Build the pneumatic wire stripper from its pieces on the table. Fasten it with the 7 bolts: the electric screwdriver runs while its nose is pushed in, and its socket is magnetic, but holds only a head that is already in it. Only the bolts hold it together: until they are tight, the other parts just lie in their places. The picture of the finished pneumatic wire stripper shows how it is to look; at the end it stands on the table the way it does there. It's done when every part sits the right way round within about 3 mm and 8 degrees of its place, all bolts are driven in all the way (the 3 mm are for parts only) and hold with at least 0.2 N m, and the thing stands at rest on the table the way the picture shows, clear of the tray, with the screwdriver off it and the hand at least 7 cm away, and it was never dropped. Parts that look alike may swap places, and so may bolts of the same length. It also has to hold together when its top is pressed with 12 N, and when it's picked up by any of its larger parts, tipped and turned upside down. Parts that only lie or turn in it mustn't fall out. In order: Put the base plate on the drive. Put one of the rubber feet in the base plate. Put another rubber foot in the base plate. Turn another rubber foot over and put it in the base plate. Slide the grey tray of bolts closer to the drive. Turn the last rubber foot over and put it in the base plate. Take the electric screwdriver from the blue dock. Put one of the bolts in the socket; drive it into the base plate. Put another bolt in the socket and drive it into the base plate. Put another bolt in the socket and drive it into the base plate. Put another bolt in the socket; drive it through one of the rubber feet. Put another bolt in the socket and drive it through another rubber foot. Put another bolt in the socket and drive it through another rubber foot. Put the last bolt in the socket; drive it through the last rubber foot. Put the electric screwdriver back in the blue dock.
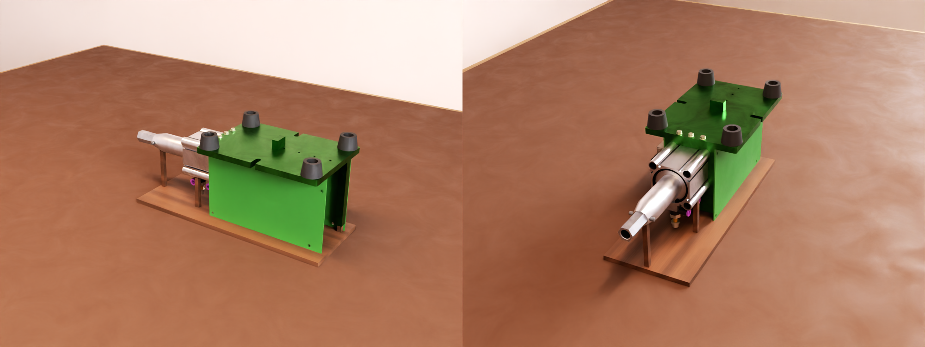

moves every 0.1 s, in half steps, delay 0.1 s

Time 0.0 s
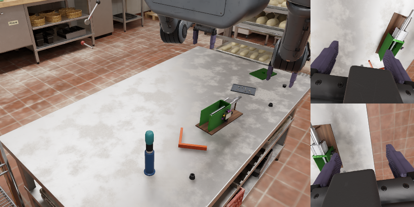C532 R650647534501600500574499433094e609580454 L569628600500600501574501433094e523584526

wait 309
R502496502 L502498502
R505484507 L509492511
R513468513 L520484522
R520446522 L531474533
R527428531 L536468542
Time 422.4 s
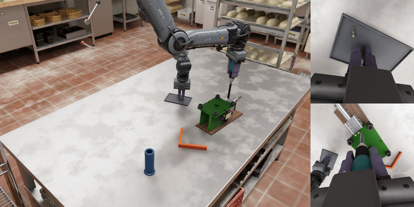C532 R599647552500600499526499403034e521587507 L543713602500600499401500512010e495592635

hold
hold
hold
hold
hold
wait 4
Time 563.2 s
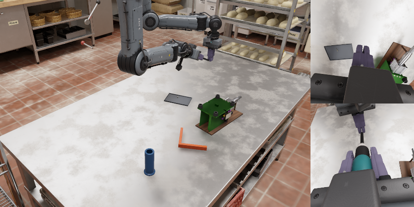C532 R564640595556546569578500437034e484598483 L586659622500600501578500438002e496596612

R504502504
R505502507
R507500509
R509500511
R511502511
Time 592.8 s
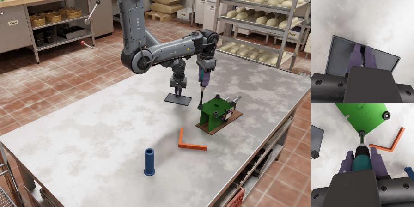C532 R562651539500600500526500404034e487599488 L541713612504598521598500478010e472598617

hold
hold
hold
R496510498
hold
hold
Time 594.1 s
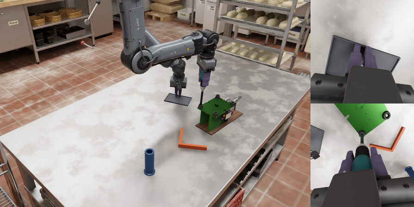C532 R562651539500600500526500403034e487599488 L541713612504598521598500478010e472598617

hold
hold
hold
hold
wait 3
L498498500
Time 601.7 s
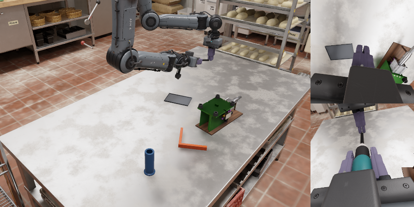C532 R562645594560531574578499437034e474598489 L586657622500600502578501437002e497596612

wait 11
R502500500
R504500502
R506500505
R505498507
R507500509
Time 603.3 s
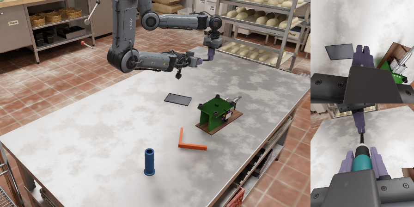C532 R563645594560531574578499437034e474598489 L586658622500600502578501438002e497596612

R509500513
R511500513
R509498511
hold
R504498504
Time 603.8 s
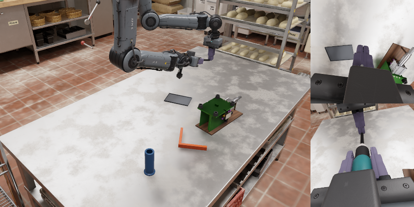C532 R564646596560531574578499437034e476598491 L586658623501600502578501438001e497596613

R500498500
R498496498
R496498496
hold
R500498500
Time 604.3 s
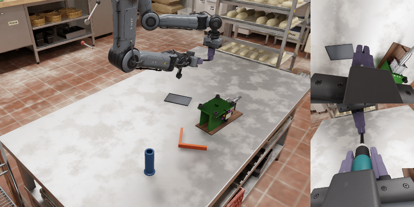C532 R564646595560531574578499437034e475598490 L586658622500600502578501437002e497596612

R500498500502500500500
R500498500
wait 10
L500502500500500500514
hold
hold
hold
hold
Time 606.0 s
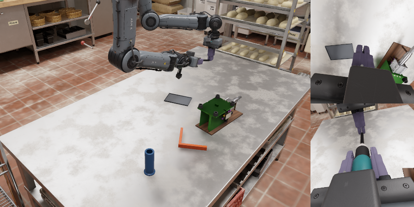C532 R564645595560531574577500437034e475598490 L586658622500600501578501437008e497596612

hold
R500498498 L502500500
R491494489 L505500507
R482490478 L509500511
R486494482e501500468 L507500509
R495498493e534504461
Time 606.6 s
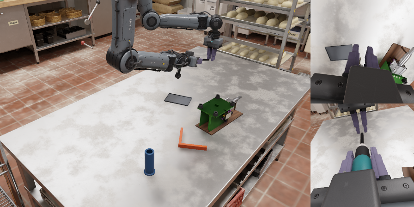C532 R561644592560531574577500437034e474598485 L587658624500600502578501437016e498595613

Re555504460
Re560500462
Re562498466
Re562496470
Re563492477
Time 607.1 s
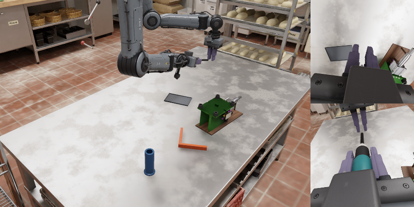C532 R561644592560531574577500437034e486598477 L587658624500600502578501437016e498595613

Re564490481
Re566488485
Re566486489
Re565482495
Re564480499
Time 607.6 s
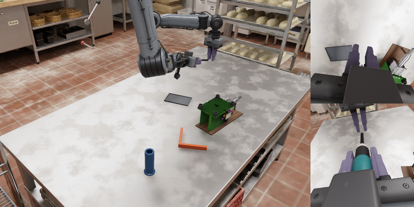C532 R561644592560530574577500437034e504595472 L587658624500600502578501437016e498595613

Re562478505
Re561478509
R500498502e561476513
R501494494498500504500e550476501 L500500504500498500524
R498488480493502511500 L497500510500494500500
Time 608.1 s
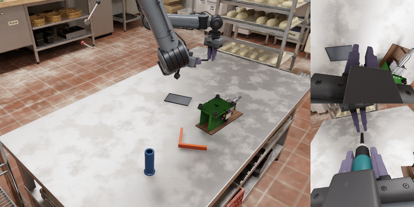C532 R561644592560531574578500437034e524588473 L587658624500600502578501438016e498595613

R511486475486508523500 L483500512500486500500
R534488486478512534500 L461498510498474500500
R551488493476514540500e539474494 L449496511500466500500
R554490488473516541500 L449496511500466500500
R549492477473518541500 L457498507500472500500
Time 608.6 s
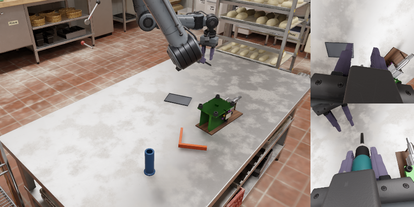C532 R568641587554560560569509429034e531582469 L579657627500600501590501456040e488598610

R545494473473520541500 L469500505500482500500
R544494468474520539500 L482498502500488500500
R542494460472522539500 L492498501
R539496452469524541500
R536496444467526545500
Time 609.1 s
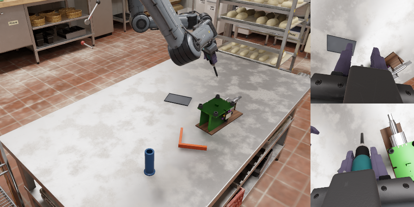C532 R581639578534589531549511414034e527587485 L573657628500600501595501468040e484598609

R533498437467528547500
R524502444469524541500
R513506457474520533500 L500500500
R503514476484512520500
R497520494
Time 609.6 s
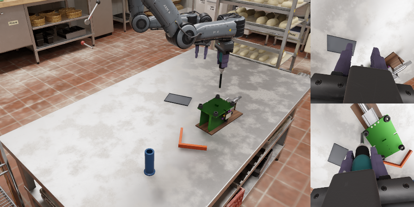C532 R588639564504600502527501404034e529581511 L573657628500600501595501468040e484598609

R498516498500500502500
hold
hold
hold
hold
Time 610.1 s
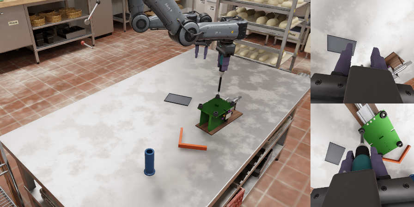C532 R588642563501600500525500403034e531580510 L573657628500600501595501468040e484598609

hold
hold
hold
hold
hold
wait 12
